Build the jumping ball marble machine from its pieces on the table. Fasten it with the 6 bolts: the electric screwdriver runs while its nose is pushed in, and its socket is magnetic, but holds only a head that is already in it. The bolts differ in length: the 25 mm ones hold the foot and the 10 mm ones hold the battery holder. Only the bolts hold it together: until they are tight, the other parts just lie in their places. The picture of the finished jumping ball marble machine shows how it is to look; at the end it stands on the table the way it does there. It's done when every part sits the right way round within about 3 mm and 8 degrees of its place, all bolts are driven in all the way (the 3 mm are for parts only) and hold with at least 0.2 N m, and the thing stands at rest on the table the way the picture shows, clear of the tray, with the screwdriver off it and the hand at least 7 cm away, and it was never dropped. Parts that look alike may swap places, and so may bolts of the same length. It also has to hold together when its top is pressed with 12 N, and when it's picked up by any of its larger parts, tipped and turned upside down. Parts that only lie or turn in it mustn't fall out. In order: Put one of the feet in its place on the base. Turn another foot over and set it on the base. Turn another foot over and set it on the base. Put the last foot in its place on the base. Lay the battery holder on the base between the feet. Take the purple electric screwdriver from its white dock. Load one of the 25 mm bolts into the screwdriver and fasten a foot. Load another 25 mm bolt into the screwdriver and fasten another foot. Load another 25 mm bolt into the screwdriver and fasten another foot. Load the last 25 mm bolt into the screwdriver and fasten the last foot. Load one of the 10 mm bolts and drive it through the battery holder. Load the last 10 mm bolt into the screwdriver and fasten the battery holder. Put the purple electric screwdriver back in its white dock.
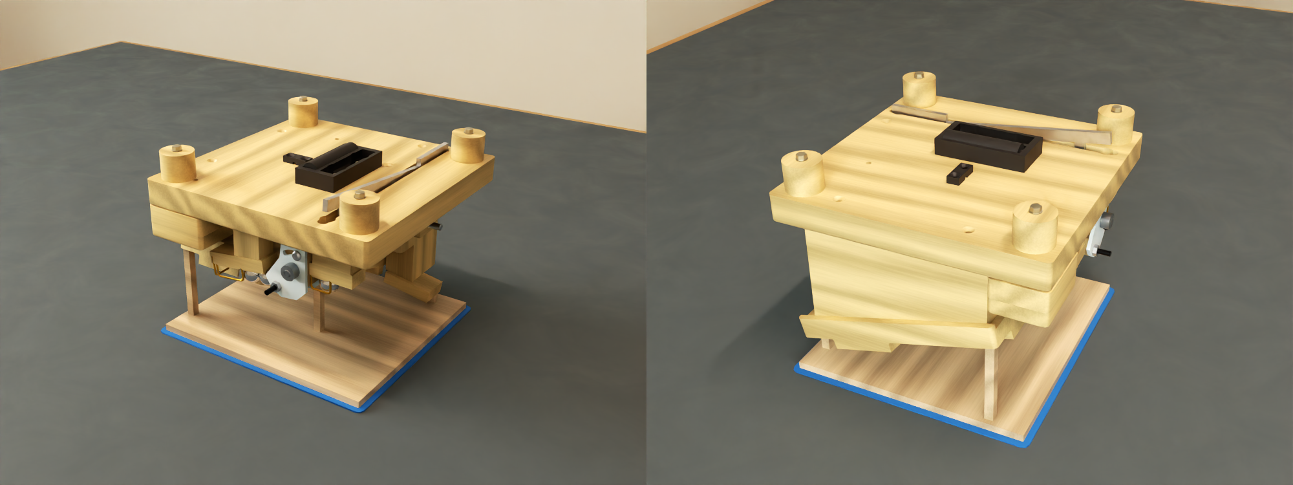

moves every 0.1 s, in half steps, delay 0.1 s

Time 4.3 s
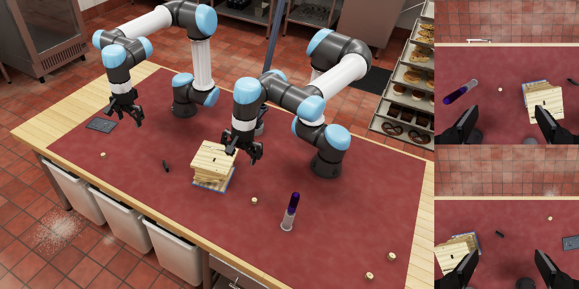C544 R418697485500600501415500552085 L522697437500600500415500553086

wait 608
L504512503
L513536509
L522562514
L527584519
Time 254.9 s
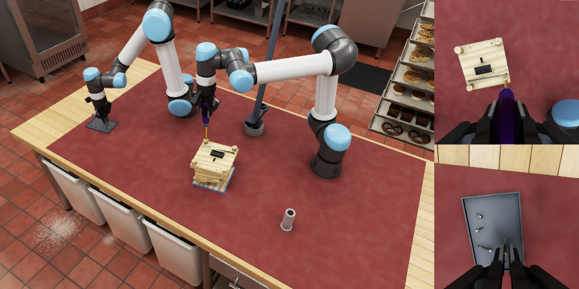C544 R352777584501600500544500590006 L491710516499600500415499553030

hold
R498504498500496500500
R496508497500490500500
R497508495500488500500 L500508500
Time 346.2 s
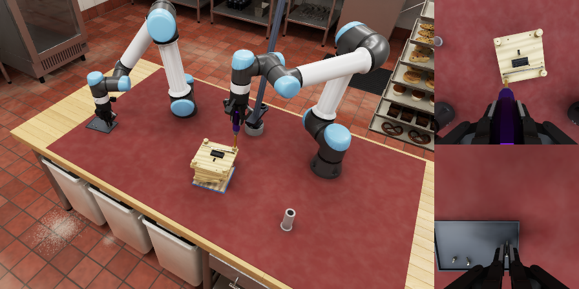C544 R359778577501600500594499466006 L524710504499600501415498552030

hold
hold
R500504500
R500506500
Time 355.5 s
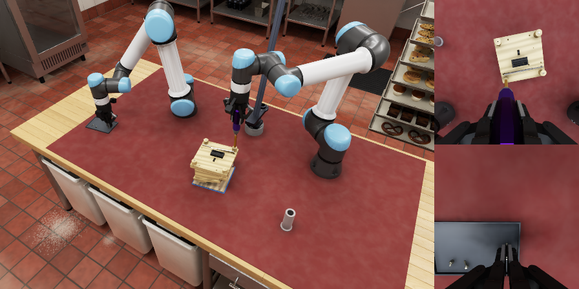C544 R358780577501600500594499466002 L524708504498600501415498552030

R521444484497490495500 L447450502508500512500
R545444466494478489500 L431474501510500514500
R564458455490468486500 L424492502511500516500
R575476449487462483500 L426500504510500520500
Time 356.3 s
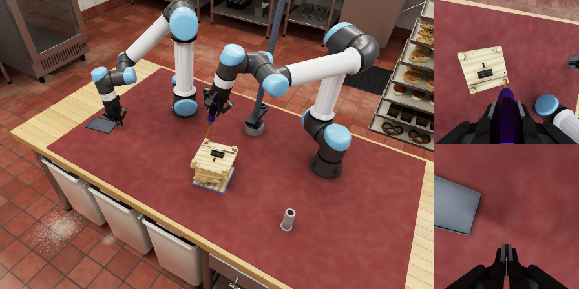C544 R380766562517598491598484507002 L497699505476596515418472550030

R581498440469450482500 L433512501514500525500
R583498441467448483500 L431512501515500525500
R582500443466450485500 L429516500516500523500
R582500445464454487500 L426520502514500523500
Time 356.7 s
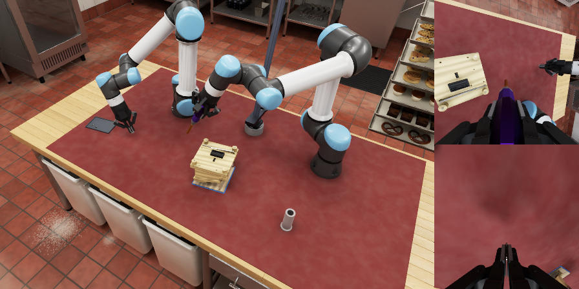C544 R398766550534592480586478546002 L482701505461589525425454547030

R582502445463458489500 L430536505512498523500
R585502441465460491500 L438558504512498523500
R578502444469468494500 L463578501510500520500
R571500450474476495500 L486594497511500518500
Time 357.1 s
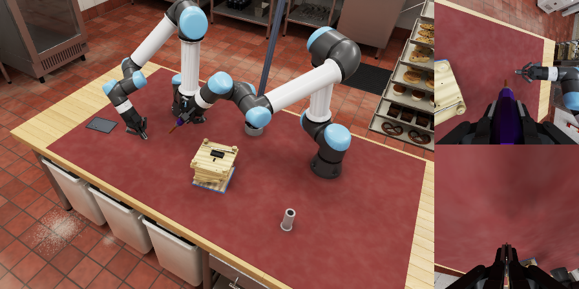C544 R416766538548583472565488575002 L467709506448579532433439541030

R561500459480482496500 L491592504510500514500
R545500470486488497500 L485580513506500511500
R526502483491494496500 L479560516503500507500
R509502494 L477540516503500505500
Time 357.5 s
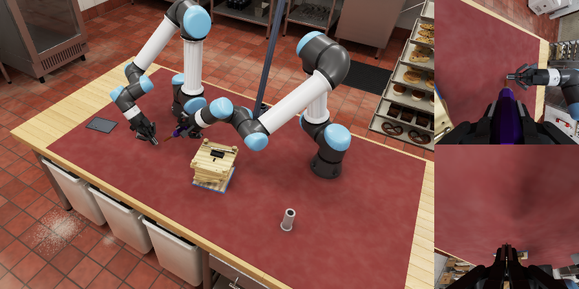C544 R429766529554577468553498585002 L464728507440571537440430538030

R502500498498500500500 L484520511
hold
hold
hold
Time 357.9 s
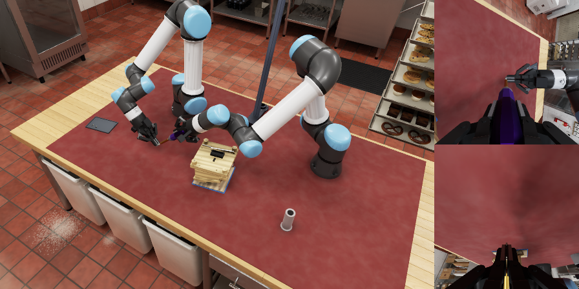C544 R430766528555576466553499585002 L460734509439570537441428537030

hold
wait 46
R503496496
R507490493
R509488494
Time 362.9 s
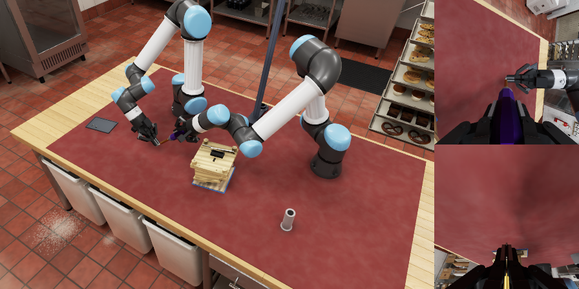C544 R430766528555576466553499585002 L460734509439570537441428537030

R507488493
R507490495
R505492497
R505494497
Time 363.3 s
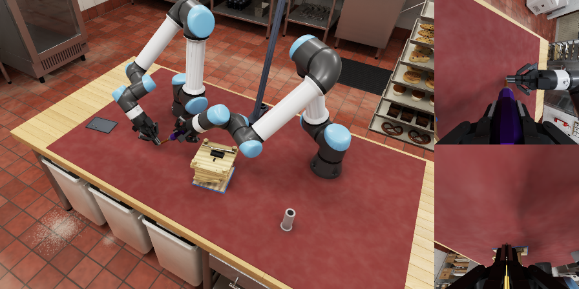C544 R432763527555576466553499585002 L460734509439570537441428537030

R505494497
R505494497
R505496497
R503496496
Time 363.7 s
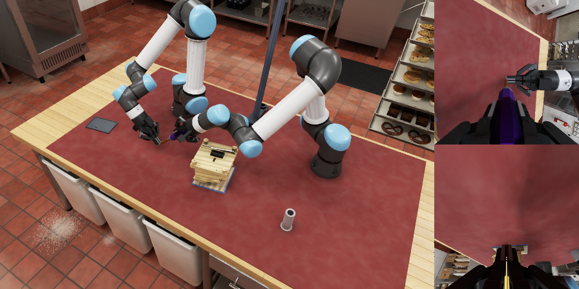C544 R433762526555576466553499585002 L460734509439570537441428537030

hold
R502500498
R504500501
hold
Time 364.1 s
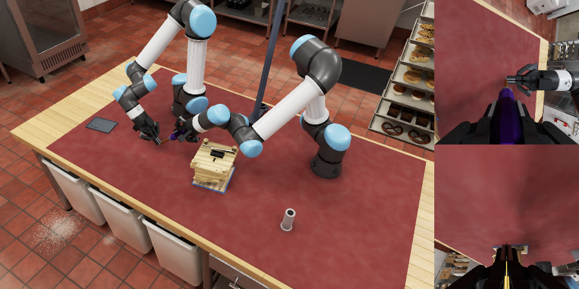C544 R433762526555576466553499585002 L461734509439570537441428537030

R502498502
R500498502
R498496500
R499498496
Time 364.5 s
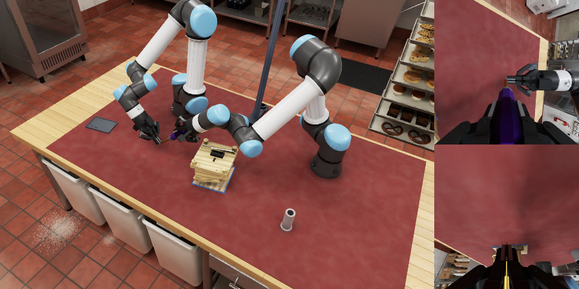C544 R433762526555576466553500585002 L461734509439569538441428537030

R501500496
hold
R502498498
R504494499
R507492497
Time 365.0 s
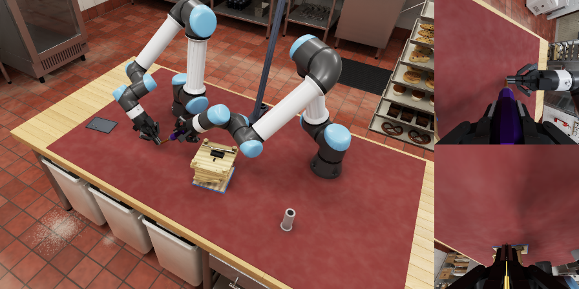C544 R433762526555576467553499585002 L461734509439570537441428537030

R507492495
R507492495
hold
hold
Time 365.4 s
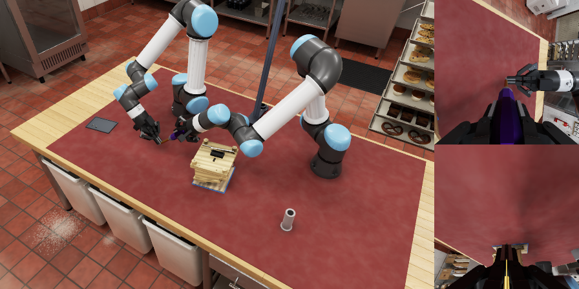C544 R434761525555577467553499585002 L461733509439570537441428537030

R500500500
hold
hold
hold
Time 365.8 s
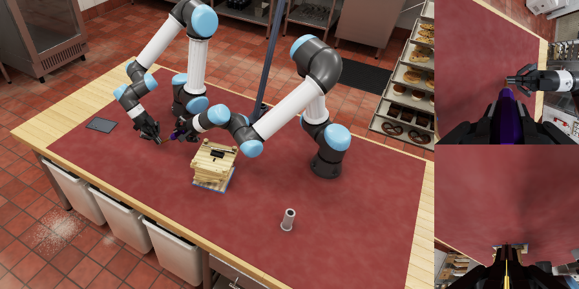C544 R434761525555577467553499585002 L461733509439569538441428537030

hold
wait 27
R502500498500500498514
R502500498500500498506
hold
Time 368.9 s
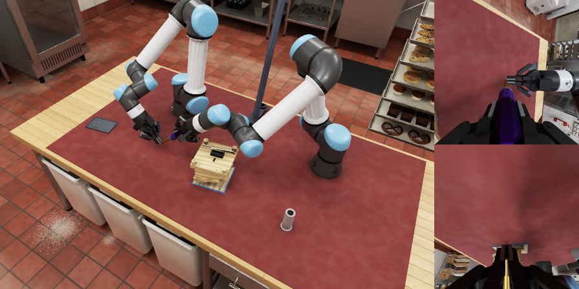C544 R434761525555577467553499585016 L461733509439569538441428537030

hold
hold
hold
R493494505 L507492495
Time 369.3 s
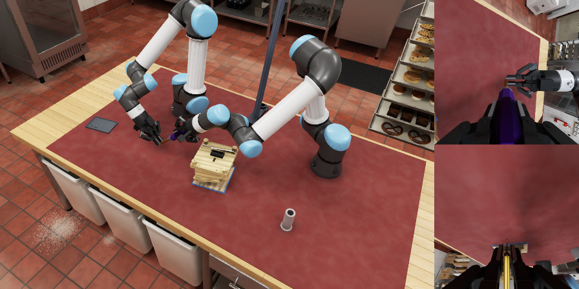C544 R434761525555576467553499585012 L460734509439570537441428537030

R477482512500498502500 L519476487
R457474524497494506500 L528452481498500498500
R436478537496490509500 L530426479495500493500
R420486546497484516503 L524406482494500489500
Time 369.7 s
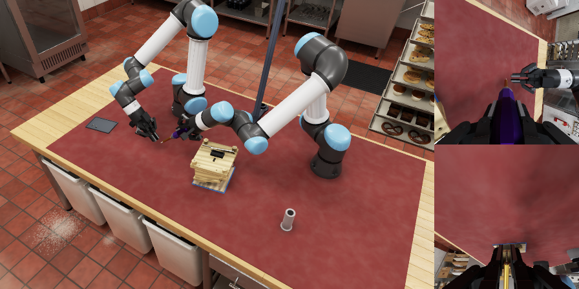C544 R428757529554577467550502586012 L465727507439570537440429537030

R411496552496478520500 L510396492492500486500
R408502554495476524500 L507398493490500486500
R407506551497474526495 L520408481489500484500
R409508550499472526500 L537424466489500482500
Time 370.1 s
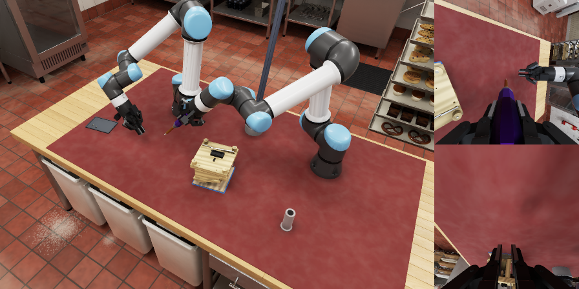C544 R409756540547583471536512593015 L468706504447578533434438542030

R411508550499472524500 L550446461488500479500
R415506549499472524500 L557468458486500479500
R420506546499470524500 L557478458486500479500
R423506542499470524500 L555482458486500477500
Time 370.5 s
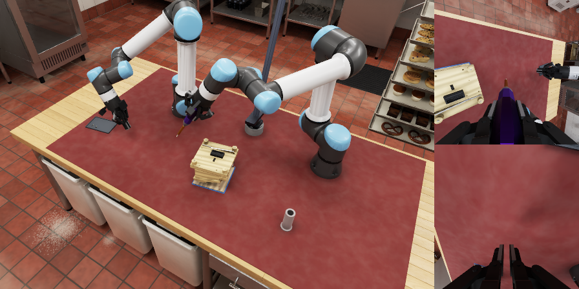C544 R390757550537590478513519597009 L479696496459588525425453547030

R424506544501470525500 L555484458486500475500
R424506544502468523500 L555486460486500477500
R425504542504468523500 L555488460486500477500
R423506542504468523500 L555490458486500477500
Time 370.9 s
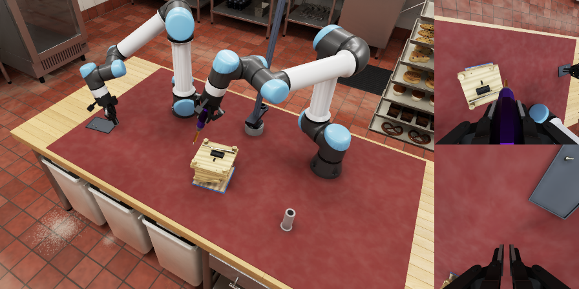C544 R374758559527595484488519597009 L491693487475595516419470550030

R419506541504468521500 L555492456488500477500
R416508545506468520500 L555498458488500479500
R414508546506468520500 L557502458489500482500
R411514548506470520500 L555512460491500484500
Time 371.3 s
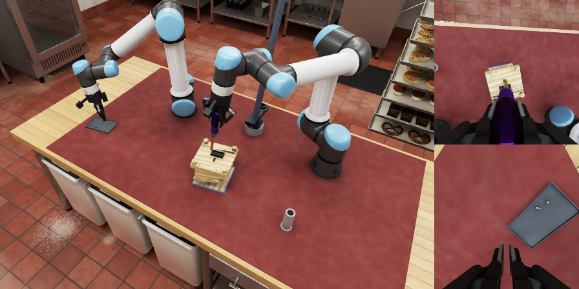C544 R357760568515598492463513592009 L503692478489599507416487552030

R409522550508472520500 L546528464492500486500
R418536545507474516500 L532542474494500491500
R437554533506478513500 L517548485495500493500
R462564517506484511500 L505538495
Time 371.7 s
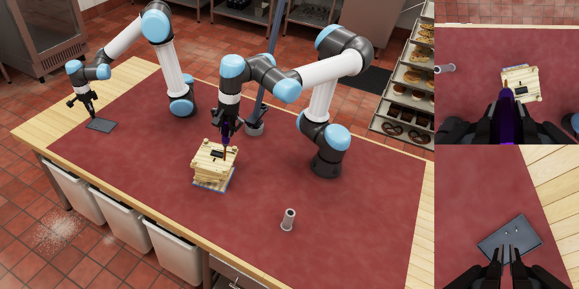C544 R338765578505600498444505583009 L512698471498600502415497553030

R482556507505490507500 L500518500
R495540503
R500520500 L500498500
hold
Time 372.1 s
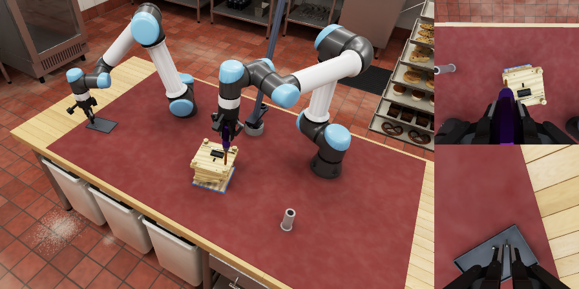C544 R335776580502600500439501579009 L512702471499600501415498553030

R500500500500500502500
R500500500
hold
hold
hold
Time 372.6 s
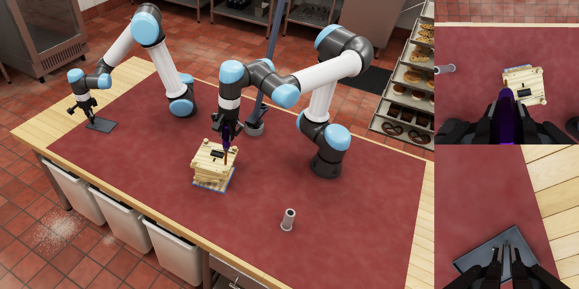C544 R335776580501600500439500579009 L512702471499600501415498553030

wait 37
L500500502
L500502502
L500504500
L500502500
hold
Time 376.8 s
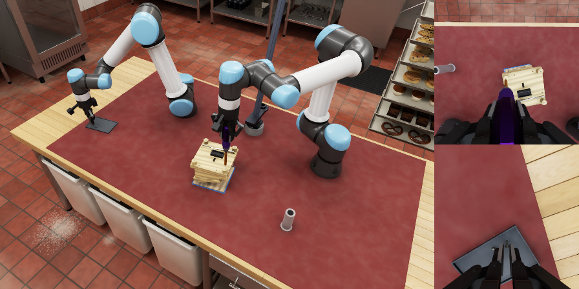C544 R335776580501600500439500579009 L512703471499600502415498553030

hold
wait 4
L500502500
L500504500
L500506500
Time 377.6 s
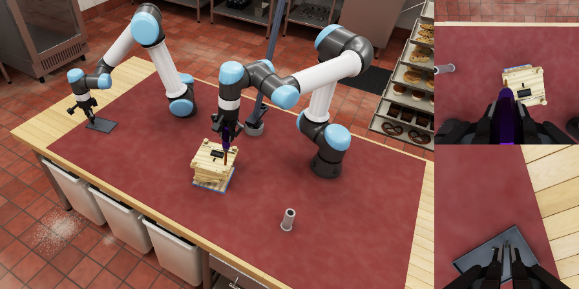C544 R335776580501600500439500579009 L512703471499600501415498553030

L500506500
L500498500
hold
hold
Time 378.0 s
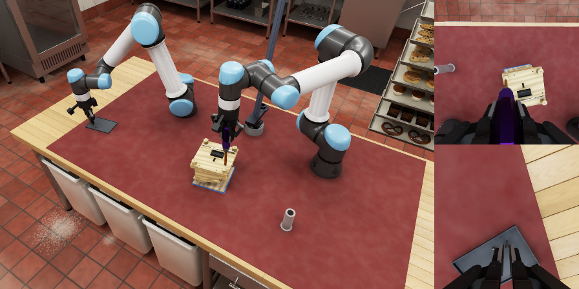C544 R335776580501600500439500579009 L512703471499600501415498553030

hold
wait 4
L500494500
L500490500
hold
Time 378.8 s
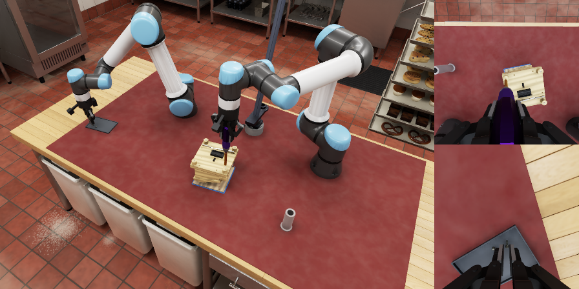C544 R335776580501600500439500579009 L512703471499600501415498553030

hold
hold
L500498500
hold
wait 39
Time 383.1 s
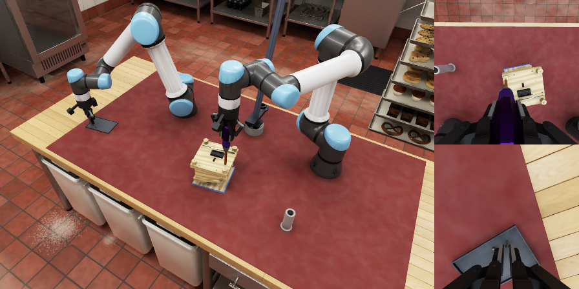C544 R335776580501600500439500579009 L512702471499600501415498553030

L500500500
L500502500
hold
hold
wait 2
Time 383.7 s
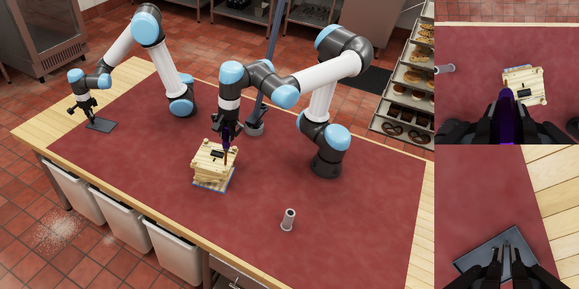C544 R335776580501600500439500579009 L512703471499600501415498553030

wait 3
L500502500
L500504500
L500506500
L500504500
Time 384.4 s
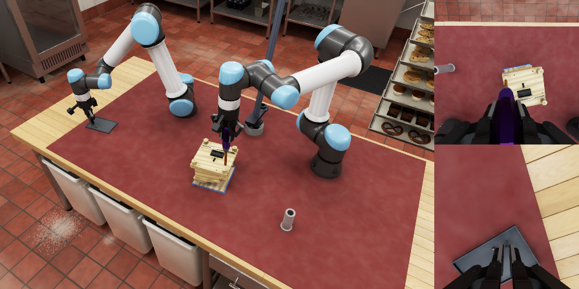C544 R335776580501600500439500579009 L512704471499600501415498553030

L500498500
hold
hold
hold
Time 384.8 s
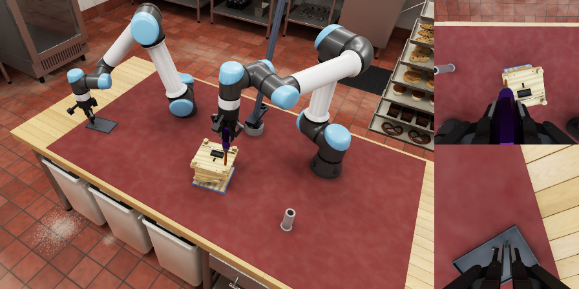C544 R335776580501600500439500579009 L512703472499600501415498553030

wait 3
L500496500
L500492500
L500490500
hold
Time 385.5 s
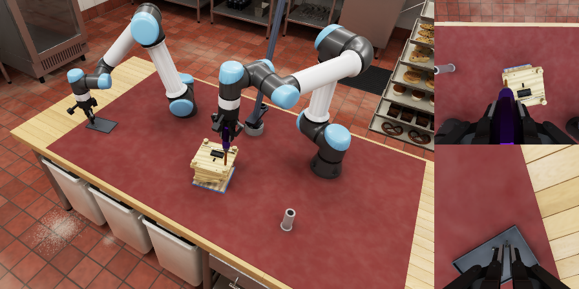C544 R335776580501600500439500579009 L512703471499600501415498553030

hold
hold
hold
hold
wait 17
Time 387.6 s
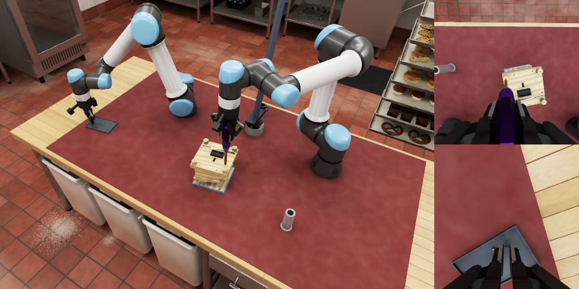C544 R335776580501600500439500579009 L512702472499600501415498553030

hold
hold
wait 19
L500500500
L500502500
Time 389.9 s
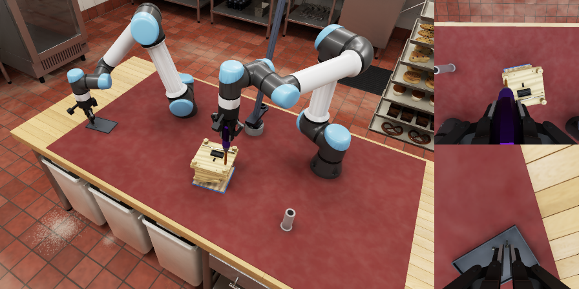C544 R335776580501600500439500579009 L512702472499600501415498553030

hold
hold
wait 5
L500502500
L500504500
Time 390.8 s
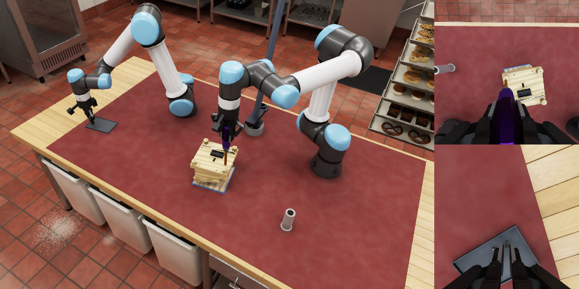C544 R335776580501600500439500579009 L512703472499600501415498553030

L500506500
L500504500
L500498500
hold
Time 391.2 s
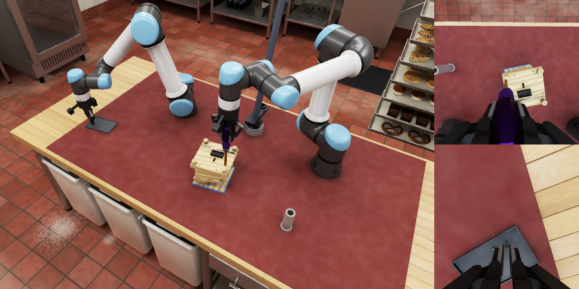C544 R335776580501600500439500579009 L512704472499600501415498553030

hold
hold
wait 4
L500494500
L500490500
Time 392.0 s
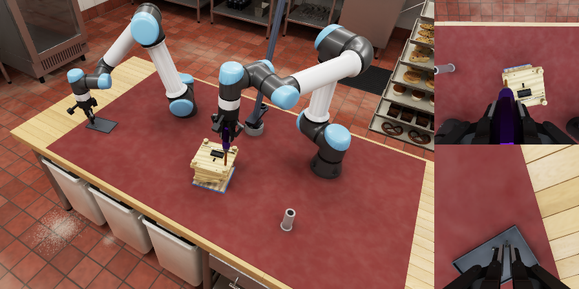C544 R335776580501600500439500579009 L512703472499600501415498553030

hold
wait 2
L500498500
hold
hold
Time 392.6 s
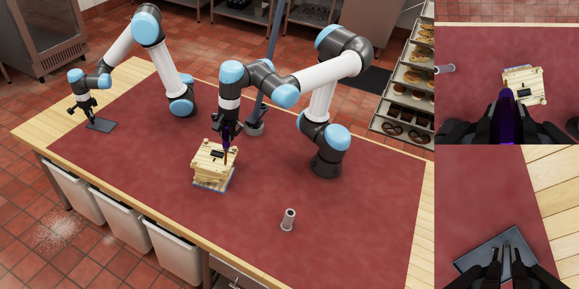C544 R335776580501600500439500579009 L512702472499600501415498553030

hold
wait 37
L500500500
L500502500
hold
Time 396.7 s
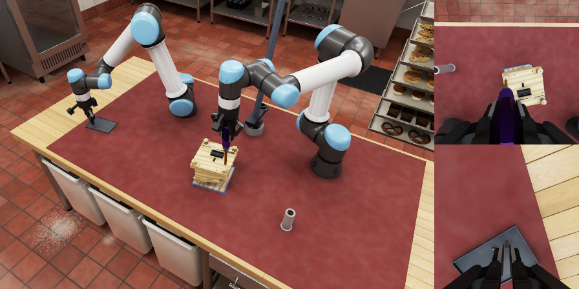C544 R335776580501600500439500579009 L512703472499600501415498553030

hold
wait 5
L500502500
L500504500
L500504500
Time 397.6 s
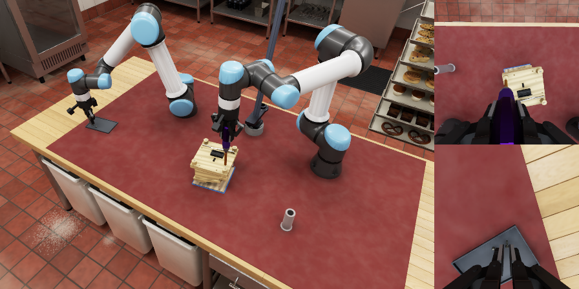C544 R335776580501600500439500579009 L512703472499600501415498553030

L500504500
hold
L500498500
hold
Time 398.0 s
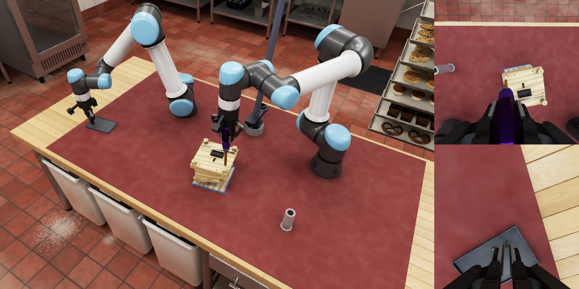C544 R335776580501600500439500579009 L512703472499600501415498553030

hold
hold
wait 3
L500496500
L500492500
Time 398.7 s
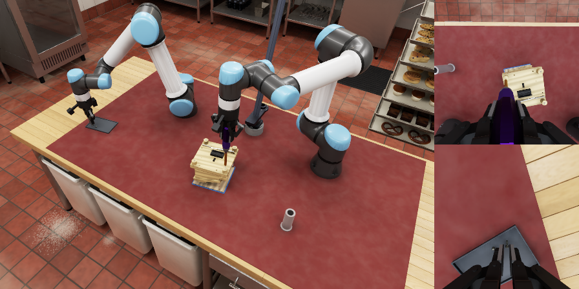C544 R335776580501600500439500579009 L512703472499600501415498553030

L500490500
hold
hold
hold
hold
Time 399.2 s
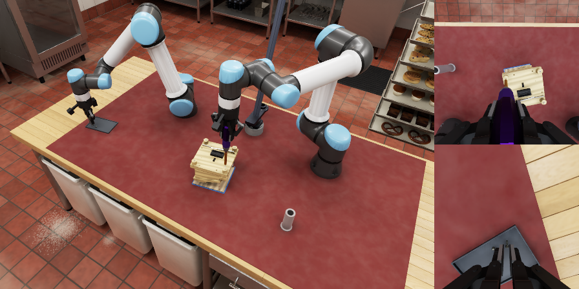C544 R335776580501600500439500579009 L512702472499600501415498553030

hold
hold
hold
hold
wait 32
